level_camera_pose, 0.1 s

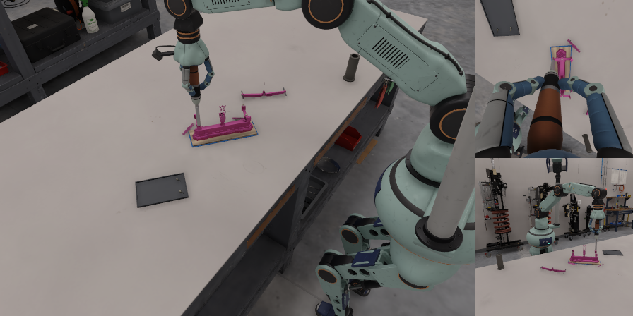R -125 610 865, 2 100 -2, 31 1 95, 22, tips 0 -25 145, 15 7 144, -14 7 144. Base. Camera 836, 0 73 69, 100 1 0
R469652466502600498531501595022t500500500i500500500m500500500 B500500500

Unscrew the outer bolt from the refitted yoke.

R468652466503600500494500600007t499530483i482485487m525475476
